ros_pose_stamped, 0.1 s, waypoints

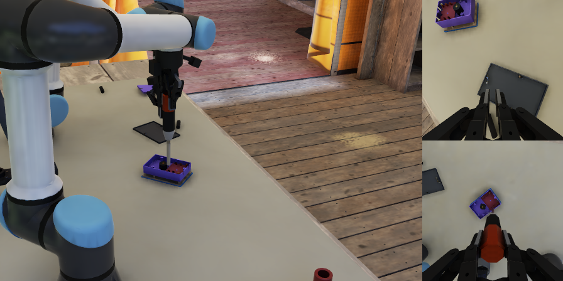R 392 -23 270, 0 0 -100, 11 -99 0, 32. L 494 292 86, -15 -43 -89, -68 70 -23, 10. Camera -116 -1371 876, 39 80 -45, 91 -41 4
right_pose: {position: {x: 0.3925, y: -0.0232, z: 0.2697}, orientation: {x: -0.998, y: -0.055, z: -0.002, w: 0.001}}
right_gripper: {position: 0.0325}
left_pose: {position: {x: 0.4937, y: 0.2919, z: 0.0859}, orientation: {x: 0.341, y: -0.910, z: 0.181, w: 0.150}}
left_gripper: {position: 0.0100}

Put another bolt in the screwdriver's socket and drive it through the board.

right_pose: {position: {x: 0.3925, y: -0.0231, z: 0.2704}, orientation: {x: -0.998, y: -0.060, z: -0.002, w: 0.000}}
right_gripper: {position: 0.0227}
left_pose: {position: {x: 0.5036, y: 0.3163, z: 0.0803}, orientation: {x: 0.291, y: -0.947, z: 0.108, w: 0.079}}
